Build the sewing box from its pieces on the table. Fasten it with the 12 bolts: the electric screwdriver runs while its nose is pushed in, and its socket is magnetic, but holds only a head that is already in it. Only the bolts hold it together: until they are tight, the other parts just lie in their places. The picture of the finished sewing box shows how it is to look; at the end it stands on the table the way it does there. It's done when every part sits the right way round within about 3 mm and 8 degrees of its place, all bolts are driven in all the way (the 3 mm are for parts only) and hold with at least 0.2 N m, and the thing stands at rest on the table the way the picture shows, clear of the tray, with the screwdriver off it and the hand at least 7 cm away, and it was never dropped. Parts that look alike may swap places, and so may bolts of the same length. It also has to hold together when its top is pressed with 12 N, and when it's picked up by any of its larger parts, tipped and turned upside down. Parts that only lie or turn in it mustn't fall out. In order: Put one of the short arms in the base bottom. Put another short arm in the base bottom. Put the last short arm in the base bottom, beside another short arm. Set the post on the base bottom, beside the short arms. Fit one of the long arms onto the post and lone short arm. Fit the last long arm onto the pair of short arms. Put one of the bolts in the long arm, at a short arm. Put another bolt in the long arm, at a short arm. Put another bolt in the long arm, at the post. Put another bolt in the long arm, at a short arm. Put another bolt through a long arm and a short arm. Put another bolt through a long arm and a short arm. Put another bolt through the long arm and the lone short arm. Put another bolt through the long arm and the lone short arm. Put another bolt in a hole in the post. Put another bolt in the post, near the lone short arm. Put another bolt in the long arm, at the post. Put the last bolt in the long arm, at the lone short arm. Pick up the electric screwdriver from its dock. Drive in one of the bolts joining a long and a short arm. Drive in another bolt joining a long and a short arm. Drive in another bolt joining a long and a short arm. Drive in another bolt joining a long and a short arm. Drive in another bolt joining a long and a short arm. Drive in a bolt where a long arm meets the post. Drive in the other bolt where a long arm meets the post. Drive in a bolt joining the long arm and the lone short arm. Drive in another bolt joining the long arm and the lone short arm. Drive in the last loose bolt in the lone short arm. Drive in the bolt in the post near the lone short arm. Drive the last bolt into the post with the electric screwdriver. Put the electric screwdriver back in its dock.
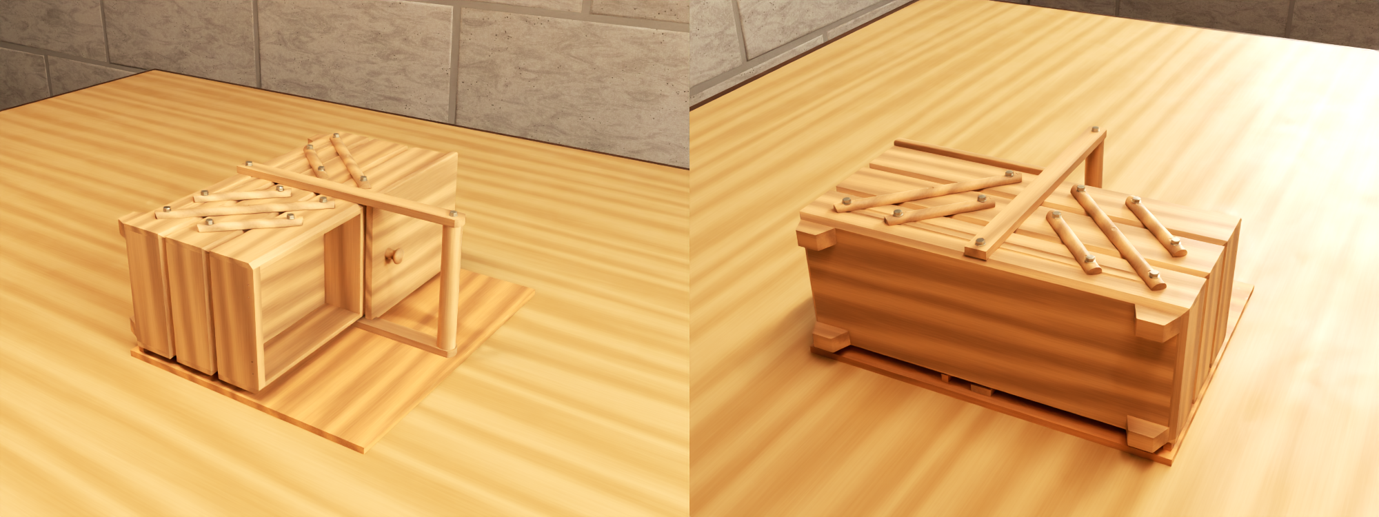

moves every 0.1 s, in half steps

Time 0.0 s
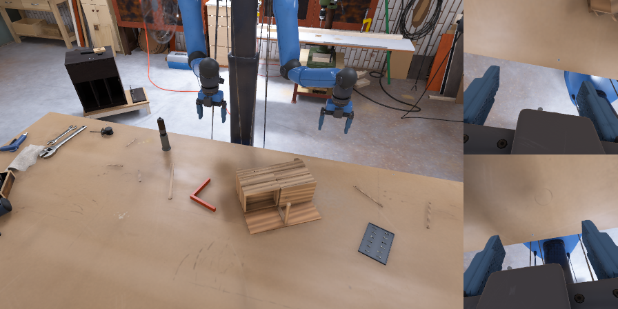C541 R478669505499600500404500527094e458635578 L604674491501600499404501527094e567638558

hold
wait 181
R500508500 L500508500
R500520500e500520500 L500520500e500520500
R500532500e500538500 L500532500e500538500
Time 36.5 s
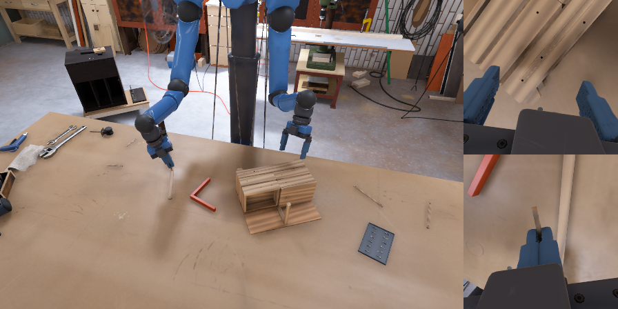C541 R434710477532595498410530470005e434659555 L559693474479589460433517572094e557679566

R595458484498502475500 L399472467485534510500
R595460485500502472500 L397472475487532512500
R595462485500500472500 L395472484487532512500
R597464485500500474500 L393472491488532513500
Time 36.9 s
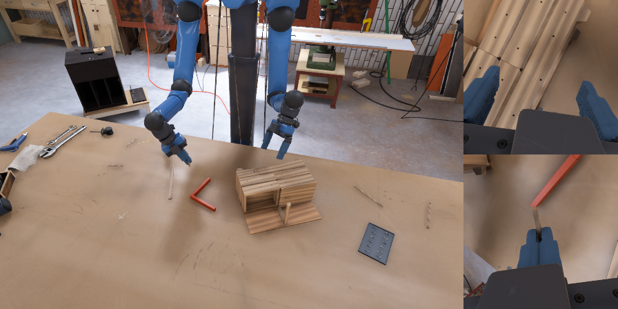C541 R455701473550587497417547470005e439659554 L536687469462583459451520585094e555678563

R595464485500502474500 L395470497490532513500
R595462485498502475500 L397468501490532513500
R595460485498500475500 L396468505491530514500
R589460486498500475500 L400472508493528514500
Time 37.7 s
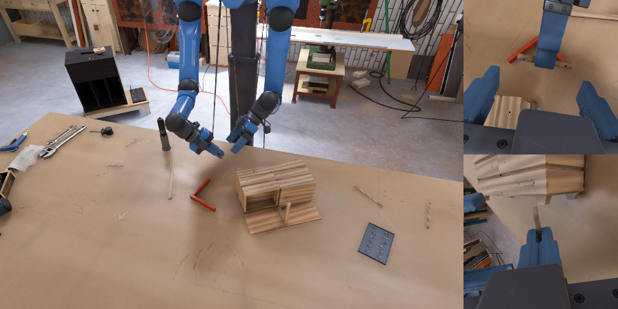C541 R489688468574567496435570471005e448656550 L496679471436571469482525595094e548677557

L470522490501502502500
L484516491
L495506498
hold
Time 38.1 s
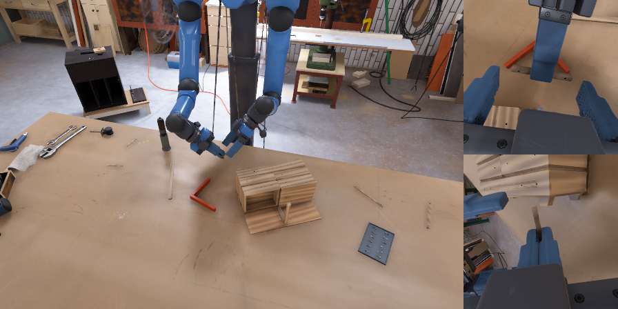C541 R489688468574567496435570471005e448656550 L493682470436570470483525595094e547676556

hold
hold
hold
hold
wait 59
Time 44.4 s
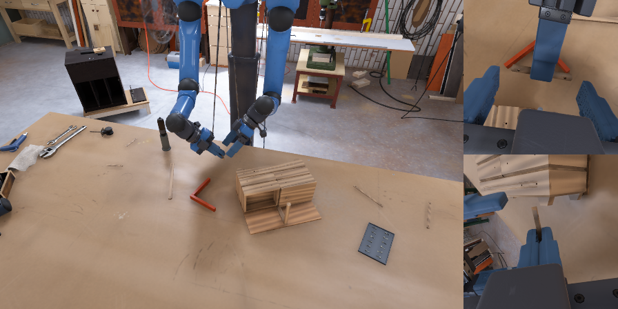C541 R489688468574567496435570471005e448656550 L493682470436570470483525595094e547676556

L497502499
L490508497
L484514498
L483518496
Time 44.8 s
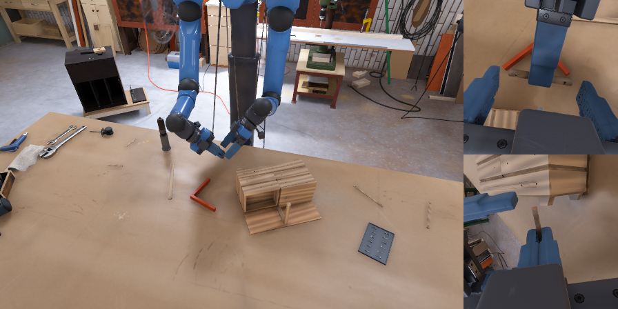C541 R489688468574567496435570471005e448656550 L490685469436570470483525595094e547676556

L485518495
L488514496
L492510497
hold
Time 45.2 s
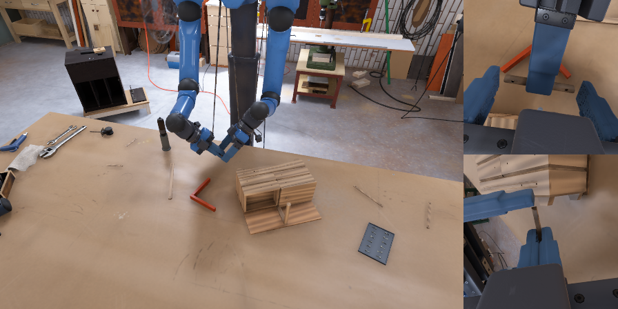C541 R489688468574567496435570471005e448656550 L488688468436570470483525595094e546676556

hold
L500498500498500501483
hold
hold
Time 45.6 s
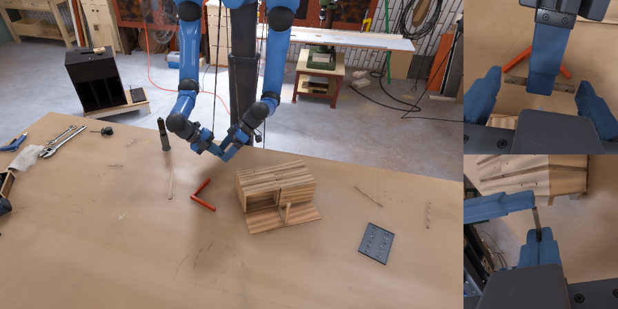C541 R489688468574567496435570471005e448656550 L488687468435570469483525595083e546676557

hold
hold
hold
L501500502500500500493
hold
R500498500 L500500500500500500504
hold
hold
hold
hold
hold
L499500503
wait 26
R500498500500500500514
R500498500500500500512
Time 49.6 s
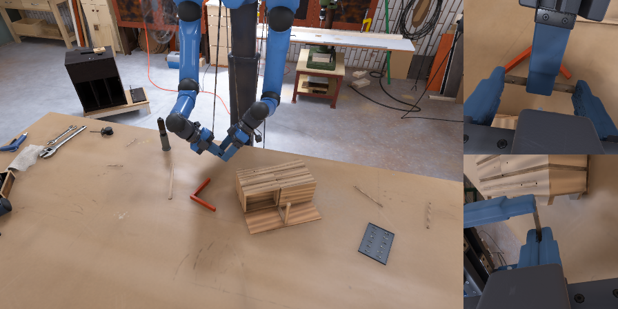C541 R489688468574567496435570471005e448656550 L488687468435570469482525595082e546676557

L500500500
hold
hold
hold
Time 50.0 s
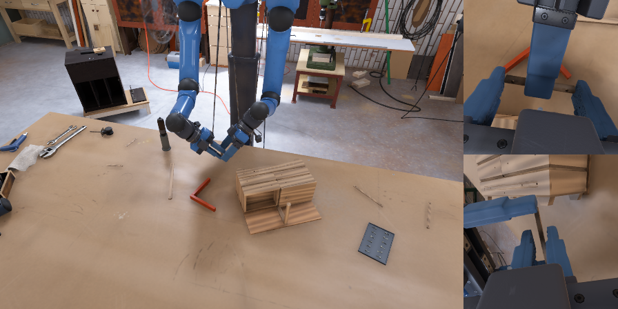C541 R489687468574567496435570471017e448656549 L488688468435570470483525595082e546676557

L502500499
R490490502 L512506497502498499500
R475478502498500501523 L524512495505494496500
R452468500496500501500 L528506484510486492500
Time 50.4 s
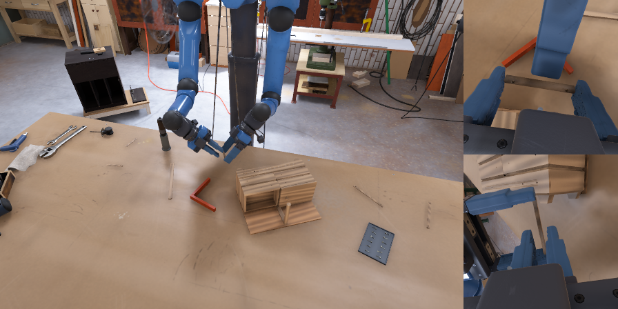C541 R486684468574567496435570471017e447656549 L492689467438572469480523595082e547676557

R431466495493498503500 L529496475514478488500
R416490489486496508500 L529492471517474484500
R406522482478494515500 L531492470519474484500
R404538480476492520500 L532494468519472484500
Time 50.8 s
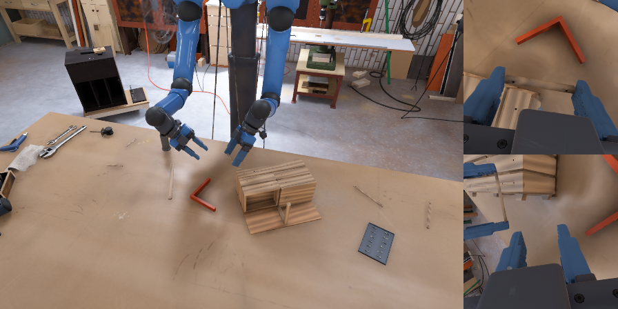C541 R466685465568572489431560460040e440655549 L498688461452582469463513592082e545674549

R405540482476490520500 L532494468519472482500
R404540487477488522500 L531498470519474482500
R402538492477488524500 L532502472519472484500
R400538497479488523500 L532506472519472484500
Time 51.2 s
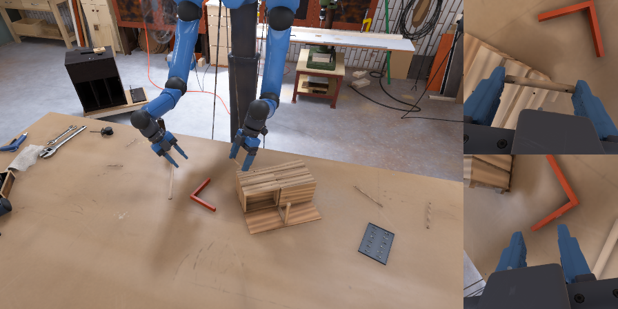C541 R445694462557580481427539444040e433654549 L505688454469592474445506584082e542669540

R400540503482486525500 L532508472519472484500
R402538509484484526500 L532512472519474484500
R406536512486484525500 L532516472517474484500
R405538516488482524500 L532520472517472483500
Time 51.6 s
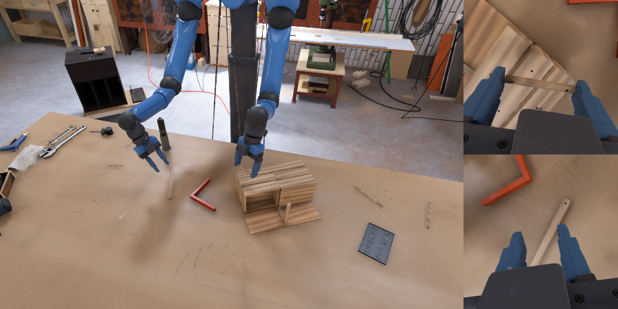C541 R423702464545587478430519432040e427654551 L512692448485597483430502571082e540663530

R404538519489482526500 L533522474519472482500
R404536524491480525500 L531522475517474484500
R403534528493478525500 L527520476516476487500
R406530534495478526500 L521516483513482488500
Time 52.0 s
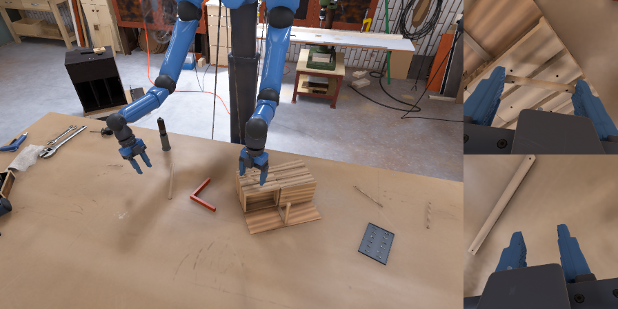C541 R401710470532592478440502420040e420653553 L519697442499600495417501556082e539655521

R407528537495478526500 L514508488508488493500
R409526543497476525500 L507502495503494497500
R410524549499476524500
R413522552503474523500
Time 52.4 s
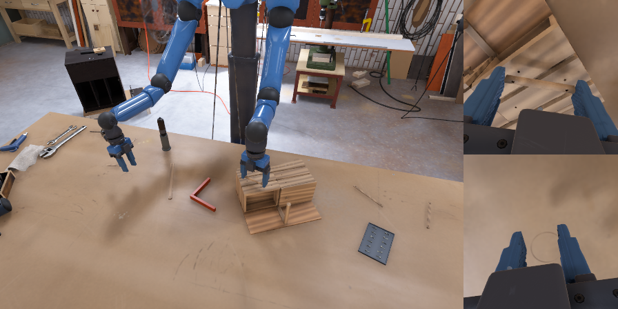C541 R381716480518597481457491410040e415653557 L520697441501600498415502553082e538652518

R414524554504472522500 L500500500500500500500
R416524553504472522500 L500500500
R419524556506472521500
R424520558507474519500
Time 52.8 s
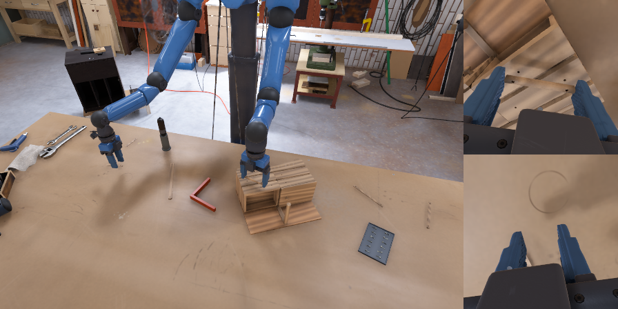C541 R363722492506599488479490403040e409653560 L520698441501600498415502553082e538652518

R432514555509474516500
R449510544507480512500
R468506528503488507500
R486504514501494504500
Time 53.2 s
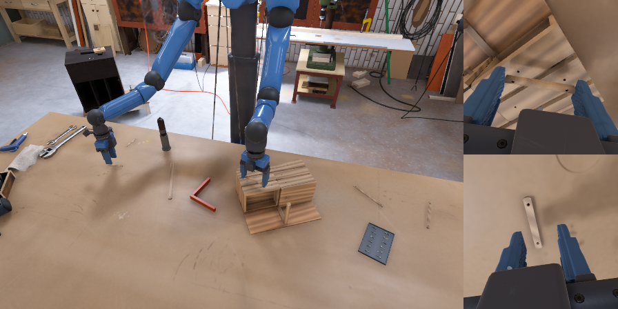C541 R353724500500600492492492401040e406653563 L520697441501600498415502553082e538652518

R495500504
hold
hold
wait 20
L499506503
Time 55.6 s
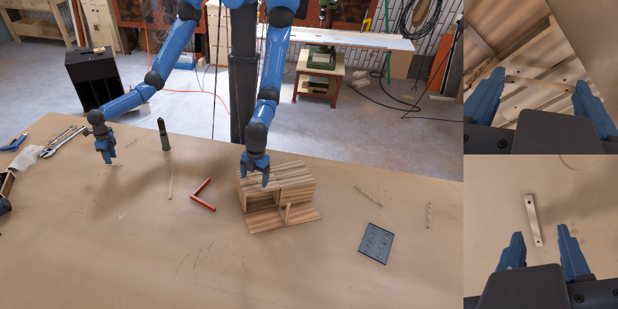C541 R352724500500600492493492401040e406653563 L520698441501600498415502553082e538652518

L498520505
L498528505
L501524502
L501514502
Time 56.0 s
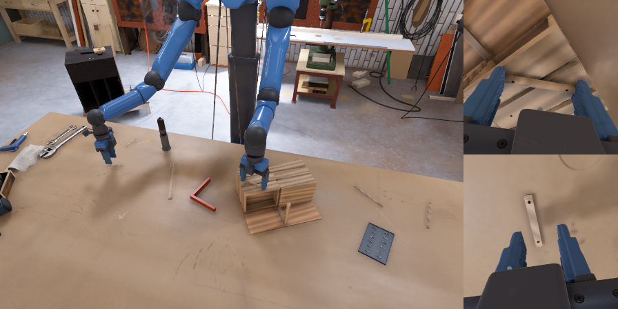C541 R352724500500600492493492401040e406653563 L520703442501600498415502553082e538653519

L501506502
hold
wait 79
L500502500500500500514
L500502500500500500508
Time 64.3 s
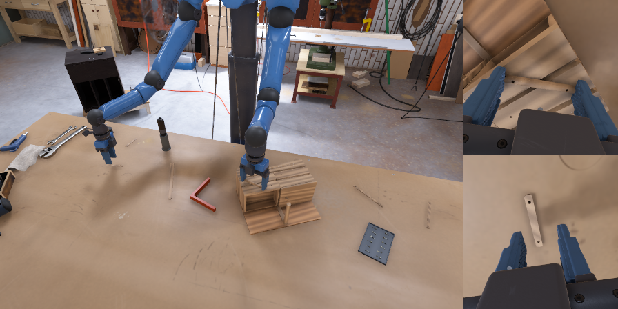C541 R352724500500600492493492401040e406653563 L520703442501600498415502553082e538654519

hold
L500502500499500498500
hold
hold
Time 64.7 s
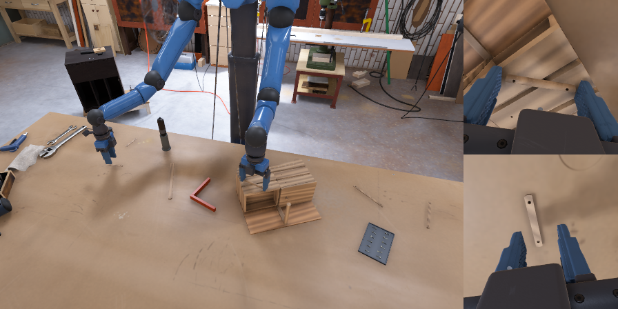C541 R353724500500600492493492401040e406653563 L520703442501600498415502553089e538653519

R500500500500500500470 L499502503
R499504503 L499490503
R500508504 L498476501
R502514506 L497468499
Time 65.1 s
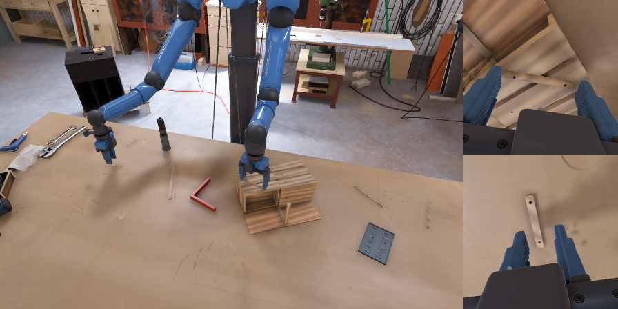C541 R352725501500600492493492401026e406653563 L520700442501600498415502553090e538653519

R503520507 L500468500
R504522509 L501480502
R503522507 L500492500
R502522506 L500498500
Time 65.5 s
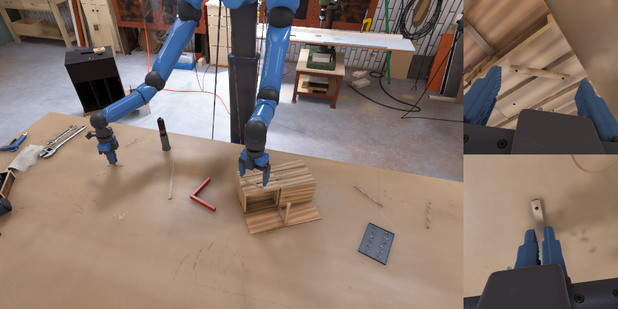C541 R353730502500600492493492401009e406653564 L520696442501600498415502553090e538653519

R501518502
R501514502
R500510500
R501506502
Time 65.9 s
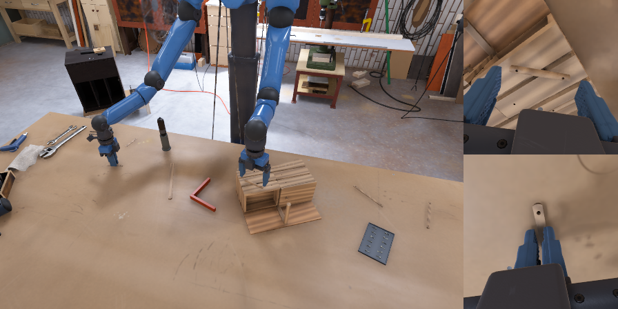C541 R353733502500600493493493401009e406653563 L520696442501600498415502553090e538653519

R500504500
R501506497
R502506495
R501510493
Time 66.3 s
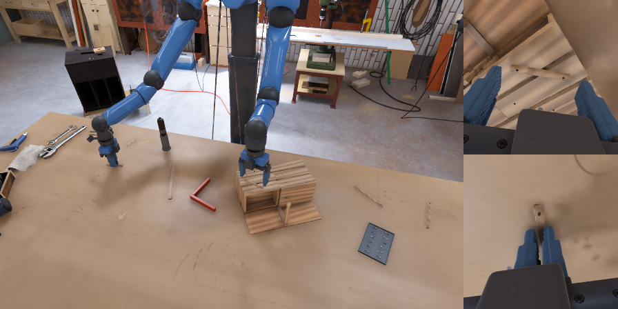C541 R353734501500600492493492401010e405652562 L520696442501600498415502553090e538653519

R500512494
hold
R499506498500500500496
hold
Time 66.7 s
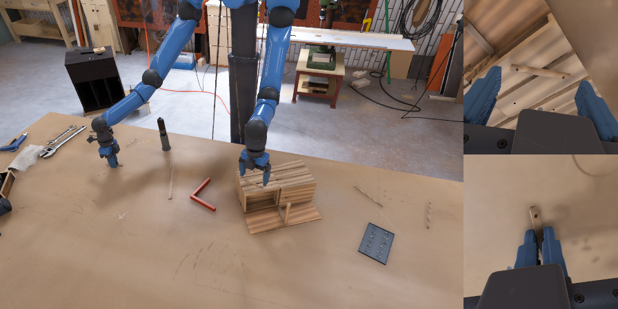C541 R353734501500600493492493401010e404650561 L520696442501600498415502553090e538653519

hold
hold
hold
hold
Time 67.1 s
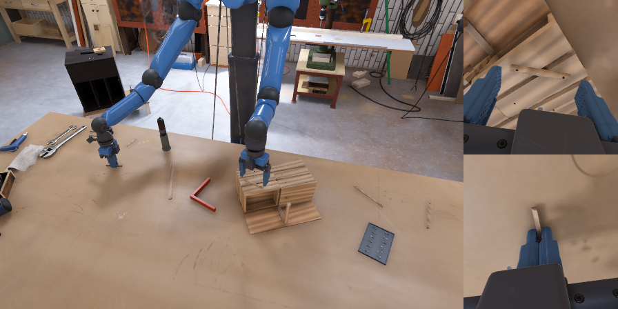C541 R353734501500600493492493401005e404650561 L520696442501600498415502553090e538653519

hold
R500506500500498500497
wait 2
R500506500500500500507
hold
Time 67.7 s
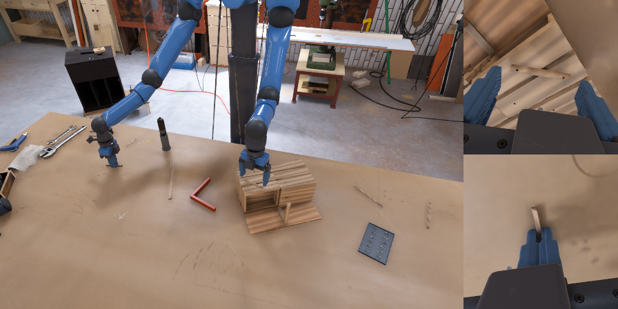C541 R353734501500600493493493400005e404649560 L520696442501600498415502553090e538653519

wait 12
R500506500
hold
hold
hold
hold
hold
hold
hold
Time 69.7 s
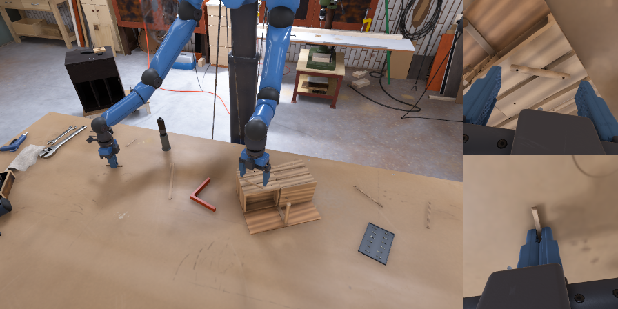C541 R353734501500600493493493400005e404649560 L520696442501600498415502553090e538653519

R500500500 L498500501500502500504
R500486500 L495500504496506501500
R506468500499502498500 L493500509493512505500
R525456497500506496500 L490498517488520507500
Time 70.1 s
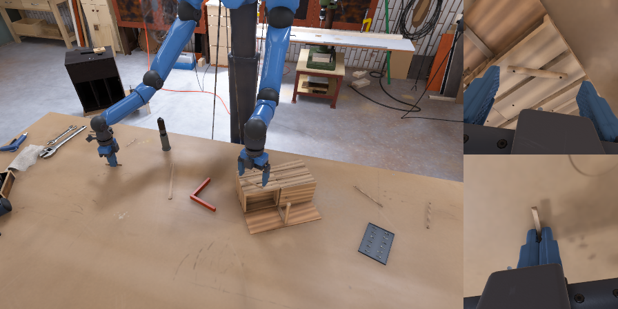C541 R353731500500600493493493401005e406652562 L519696443500600495418502557094e538655521

R551456492503512490500 L487496522484526509500
R578462486506520483500 L484496526485528510500
R598468480506524476500 L484496524483528511500
R604472475507526474500 L481498523482530509500
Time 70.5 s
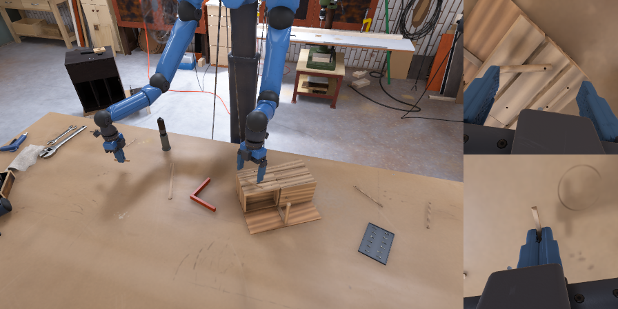C541 R369722498511599495479497402005e412657563 L515695448490598483431505572094e540663530

R605472473507526475500 L481498523482530509500
R606470475507526475500 L482496525483530511500
R605470477507526474500 L484496526483528511500
R606470475507526474500 L484496524483528511500
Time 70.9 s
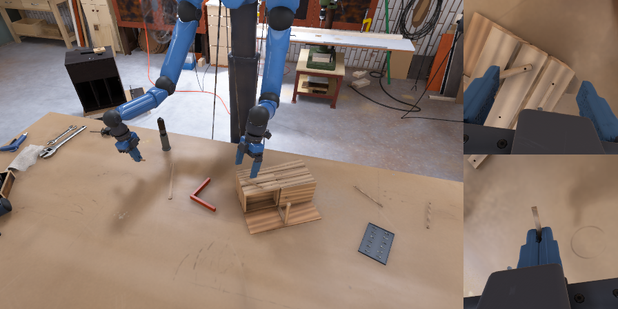C541 R392716492528596496460508409005e419659562 L511694453478594474449512585094e543669540

R608472474507528474500 L482496525482530509500
R607472476507528474500 L480496525482530509500
R607474476507526474500 L480496525483530511500
R606478475507526474500 L483496526483528511500
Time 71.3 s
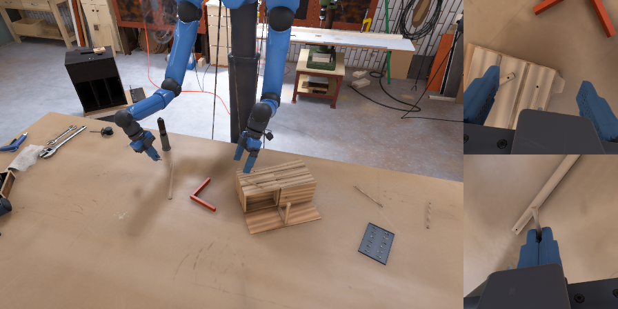C541 R416710487544590494445522420005e425662562 L507693459465588468468521592094e545673548

R605478473507528474500 L481496529483528511500
R605482473507528474500 L481496529483530511500
R606486475507528474500 L481494529482530509500
R607490472505528474500 L481494529482530509500
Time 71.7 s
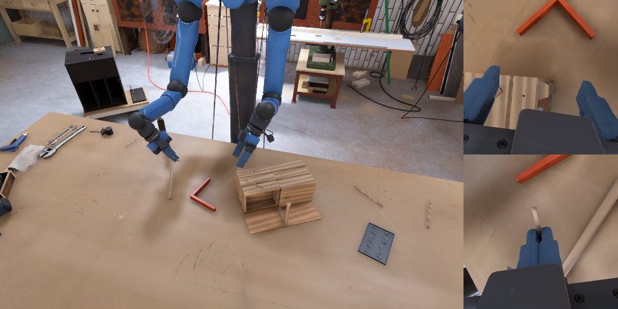C541 R439706481558580488435537434005e432665563 L503692465451580466487532594094e548676556

R607494472505528474500 L483496526483530511500
R605492473507528474500 L483496526485528510500
R605490473507528474500 L479500523487524510500
R605488471505528474500 L473512513490520506500
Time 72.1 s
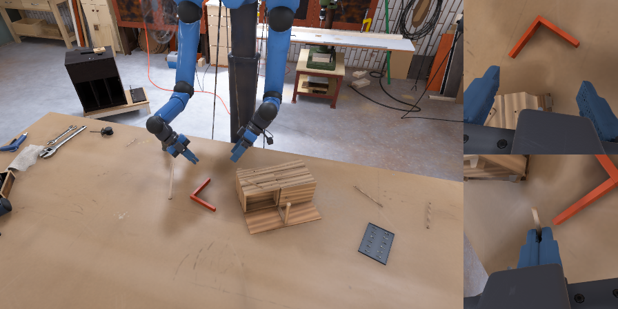C541 R463705476569569478431553451005e440668566 L499692470439572468504543590094e549678562

R602490470505528474500 L469522504493514505500
R598494469506528476500 L473524496
R586498474504524479500 L480522493498500501500
R565498480504518483500 L490512496
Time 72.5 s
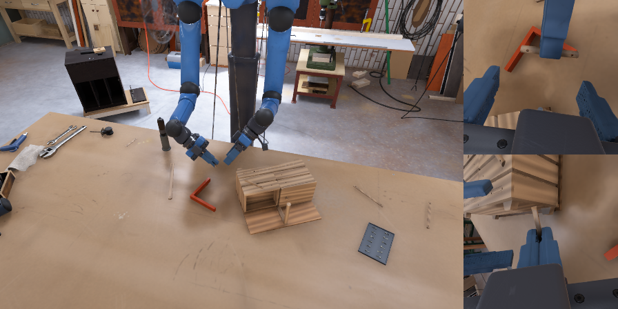C541 R484703470575558467433567467005e446670568 L493697470436570469509546588094e549678562

R540496488502512488500 L496502501500500500500
R517496495
L500498500
R499500498
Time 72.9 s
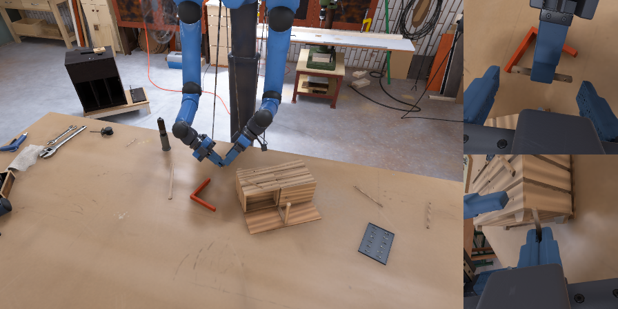C541 R490703468576554463435570471005e448670569 L493697470436570469509546588094e549678562

hold
hold
hold
hold
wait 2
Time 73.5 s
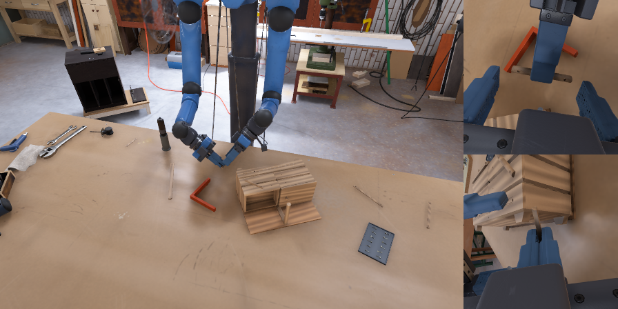C541 R490703468576554463435570471005e448670569 L493697470436570469509546588094e549678562

R500492500 L500492500
R500476500e500478500 L500478500e500478500
R500460500e500458500 L500460500e501458502
R501452502e500446500 L501452502e501446502
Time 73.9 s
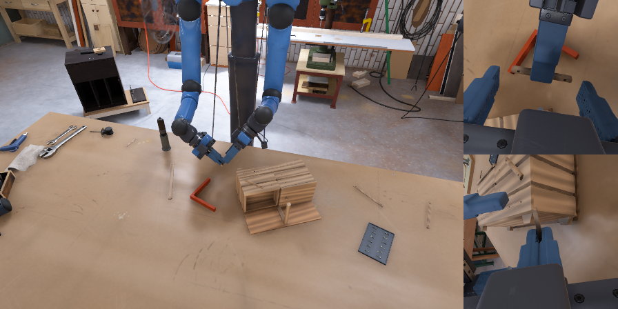C541 R490698468576554463435570471005e448665569 L493692470436570469509546588094e548674562

R499452503e501446502 L501452502e501446502
R499456503e501450502 L500456500e501450502
R500466500e501460502 L500466500e501460502
R500484500 L500484500
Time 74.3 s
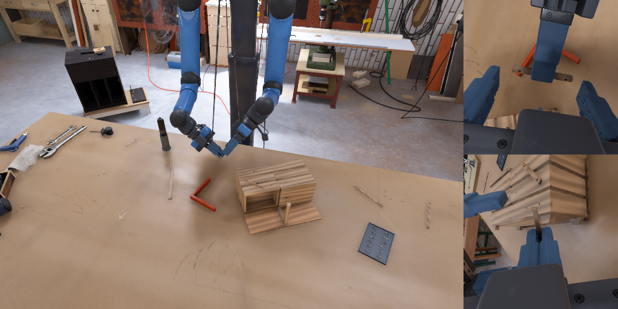C541 R490688468576554463435570471005e448656569 L493683470436570469509546588094e549664562

hold
R500500500
hold
hold
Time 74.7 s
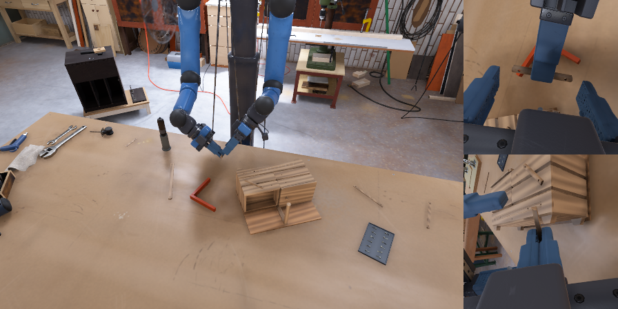C541 R490688468576554463435570471005e448655569 L493682470436570469509546588094e549663562

hold
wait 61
L496502500
L490510497
L488516496
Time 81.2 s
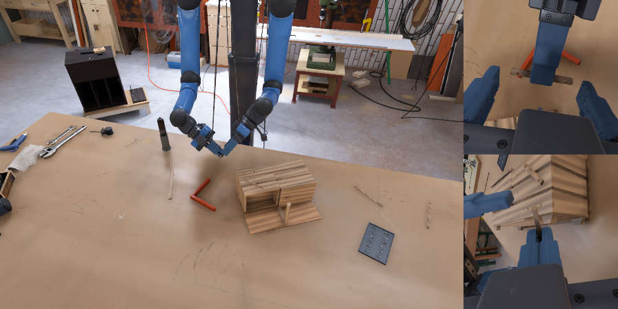C541 R490688468576554463435570471005e448655569 L491684469436570470509546588094e548663562

L486518497
L488516496
L490512496
L492508497
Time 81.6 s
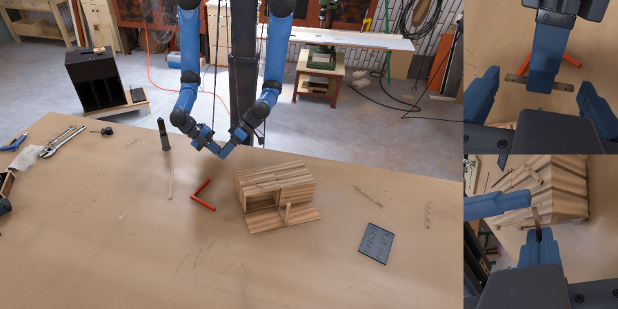C541 R490688468576554463435570471005e448655569 L489687468436570470509546588094e548663561

hold
L498500501
L500500500500500500483
L500500500
hold
